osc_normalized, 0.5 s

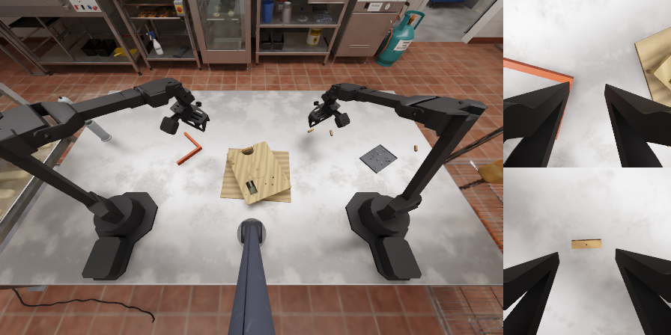R 495 -306 816, 11 8 -99, 56 -83 0, 48. L 386 212 898, 10 -9 -99, -52 -85 3, 30. Head 0 60. Camera -93 0 1412, 50 0 -87, 0 -100 0

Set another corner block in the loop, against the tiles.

[0.013, -0.007, -0.084, 0.004, 0.004, -0.005, -0.47, 0.062, 0.155, 0.027, 0.001, -0.071, -0.231, 0.08, 0.000, 0.000]
